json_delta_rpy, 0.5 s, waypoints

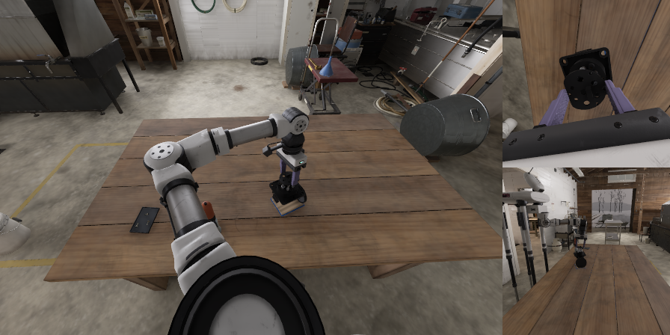R 667 -165 956, -13 -5 -99, 91 39 -14, 63. Base. Camera 249 -4 1479, 67 -3 -75, -5 -100 0

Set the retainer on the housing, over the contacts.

{"arm": {"position": {"x": -0.1, "y": -0.3, "z": -4.8}, "rotation": {"roll": 0.0, "pitch": 0.0, "yaw": 0.1}, "grip": 0.48}, "base": {"forward": 0.0, "left": 0.1, "turn_left": 0.0}}
